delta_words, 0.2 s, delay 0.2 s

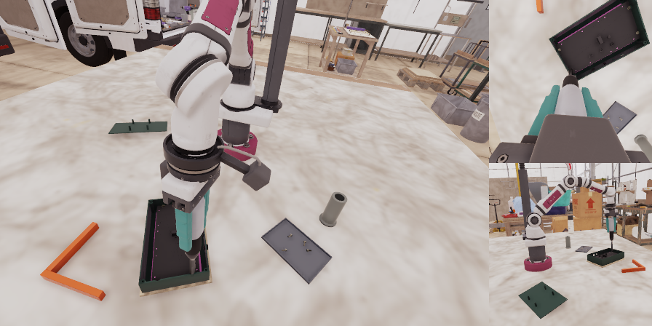R -51 321 216, -4 100 -2, 36 3 93, 34. Camera 1258, 6 62 78, 99 -10 0

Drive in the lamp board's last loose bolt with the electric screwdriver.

R left 5 down 1 near 3 tipaway 1 tipright 2 close 34
